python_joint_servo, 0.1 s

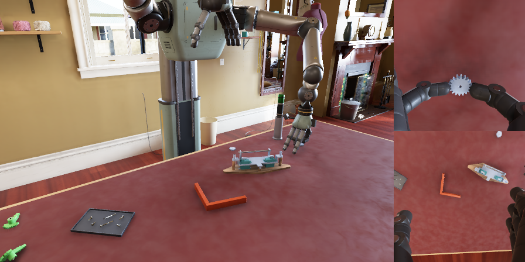R joints 135 36 -109 115 -84 36 74, 453 -174 1240, 0 0 -100, 0 100 0, 126, tips 0 -75 145, 23 74 147, 0 74 147, -23 74 147. L joints 81 43 -123 92 -51 -8 54, 480 287 786, -1 0 -100, -10 100 0, 23, tips 0 22 129, 23 -89 140, 0 -19 130, -23 -87 141. Torso joints 824. Base. Camera 1123 -669 1256, -79 50 -35, 54 84 -2
right.servo_j([2.363, 0.634, -1.903, 2.002, -1.464, 0.632, 1.294])
right.gripper.move(0.126)
right.move_thumb(0.000, -0.075, 0.145)
right.move_index(0.023, 0.074, 0.147)
right.move_middle(0.000, 0.074, 0.147)
right.move_ring(-0.023, 0.074, 0.147)
left.servo_j([1.406, 0.743, -2.142, 1.598, -0.896, -0.134, 0.942])
left.gripper.move(0.023)
left.move_thumb(0.000, 0.022, 0.129)
left.move_index(0.023, -0.089, 0.140)
left.move_middle(0.000, -0.019, 0.130)
left.move_ring(-0.023, -0.087, 0.141)
torso.move(0.824)
base.move(0.000, 0.000, 0.000)

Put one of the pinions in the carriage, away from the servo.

left.servo_j([1.409, 0.742, -2.140, 1.600, -0.900, -0.134, 0.945])
left.gripper.move(0.008)
left.move_thumb(0.000, 0.014, 0.125)
left.move_index(0.023, -0.090, 0.140)
left.move_middle(0.000, -0.006, 0.123)
left.move_ring(-0.023, -0.089, 0.140)
